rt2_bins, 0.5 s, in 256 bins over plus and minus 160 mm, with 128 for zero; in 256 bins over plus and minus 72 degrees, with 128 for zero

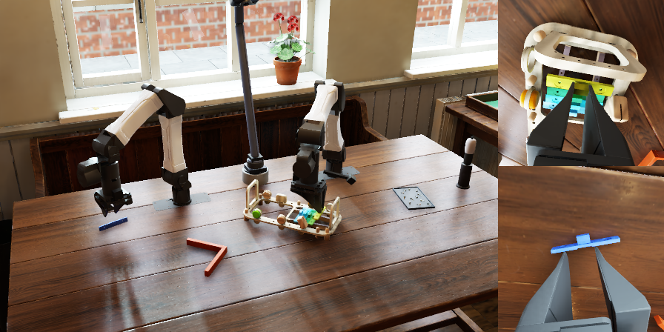R 131 -552 51, 2 0 -100, -31 95 0, 34. L 386 76 73, 0 -1 -100, 70 -71 1, 17. Camera 1708 -642 952, -84 31 -44, 34 94 -1

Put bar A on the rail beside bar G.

0 118 128 120 129 128 127 139 128 128 127 128 128 128 203
